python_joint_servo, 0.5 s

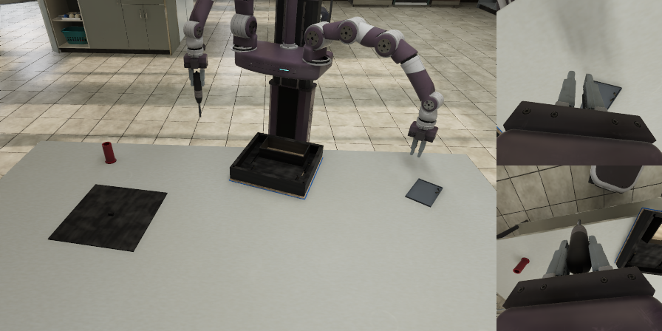R joints 7 -1 52 90 0 40 -33, 399 -230 287, 0 0 -100, -44 90 0, 35. L joints 75 72 12 52 0 43 -82, 194 695 94, 0 0 -100, 12 99 0, 18. Torso joints 801. Base. Camera 1612 686 877, -72 -40 -56, -48 88 0
right.servo_j([0.126, -0.016, 0.899, 1.567, 0.000, 0.692, -0.577])
right.gripper.move(0.035)
left.servo_j([1.312, 1.262, 0.215, 0.913, -0.001, 0.758, -1.430])
left.gripper.move(0.018)
torso.move(0.801)
base.move(0.000, 0.000, 0.000)

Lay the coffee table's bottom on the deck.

right.servo_j([0.126, -0.020, 0.898, 1.569, -0.001, 0.694, -0.577])
right.gripper.move(0.025)
left.servo_j([1.313, 1.260, 0.216, 0.916, 0.000, 0.755, -1.432])
base.move(0.010, -0.014, -0.309)
